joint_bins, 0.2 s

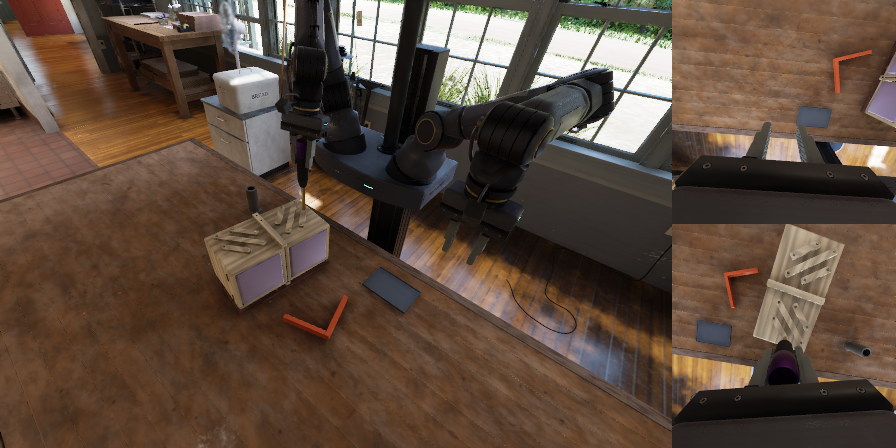R joints -42 27 -7 104 -22 53 34, 413 -6 334, 18 4 -98, 25 -97 0, 30. L joints 68 40 79 81 121 -92 -173, 452 440 343, 0 0 -100, 0 -100 0, 36. Torso joints 588. Base. Camera 899 502 725, -59 -47 -65, -65 76 5

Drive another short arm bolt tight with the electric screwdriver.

128 128 128 128 128 128 128 45 128 128 128 128 128 128 128 83 128 128 128 128
